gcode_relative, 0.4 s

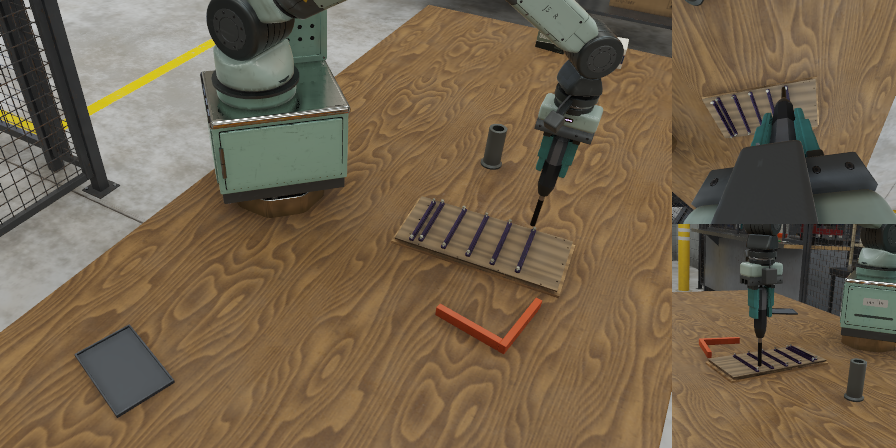R 272 458 174, -3 -3 -100, 65 76 -4, 30. Camera 1068 -148 809, -74 19 -65, 24 97 1

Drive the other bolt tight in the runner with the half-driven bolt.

G91 G1 X2.1 Y1.5 Z-1.1 A0.3 B-0.6 C0.0 S0.0
